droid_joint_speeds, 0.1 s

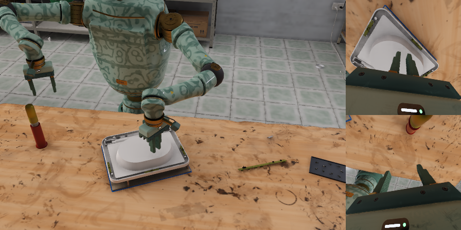R joints 116 44 -107 112 127 -95 54, 461 -190 202, 1 1 -100, 65 -76 0, 70. L joints 72 53 -62 89 113 -116 -40, 532 349 123, 0 0 -100, 94 -34 0, 16. Torso joints 281. Base. Camera 1329 732 937, -74 -29 -60, -37 93 0

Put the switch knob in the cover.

[-0.01, 0.01, 0.00, -0.01, 0.00, 0.00, -0.02, 0.37, 0.00, -0.02, 0.00, -0.02, -0.01, 0.00, -0.01, 0.85, 0.000, -0.011, 0.097, 0.09]
